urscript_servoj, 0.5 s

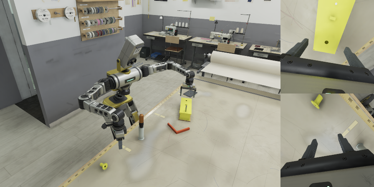R joints 97 60 -94 74 -87 93 -47, 497 -421 168, 0 0 -100, -87 49 0, 62. L joints 104 77 -104 95 -87 90 -40, 413 442 147, 0 1 -100, -85 -53 0, 109. Torso joints 345. Base. Camera 1200 -920 982, -64 61 -48, 69 73 1
servoj([1.7008, 1.0557, -1.6399, 1.2982, -1.5176, 1.6308, -0.8184]) # right
rq_move(110) # right
servoj([1.8238, 1.3504, -1.8146, 1.6647, -1.5163, 1.5727, -0.7030]) # left
rq_move(3) # left
set_torso([0.345])
set_base([0.000, 0.000, 0.0000])

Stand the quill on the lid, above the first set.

servoj([1.5969, 1.0462, -1.6451, 0.9885, -1.5304, 1.5397, -0.4028]) # right
rq_move(117) # right
servoj([1.8237, 1.3505, -1.8145, 1.6644, -1.5160, 1.5727, -0.7040]) # left
set_base([0.000, 0.000, 0.0005])
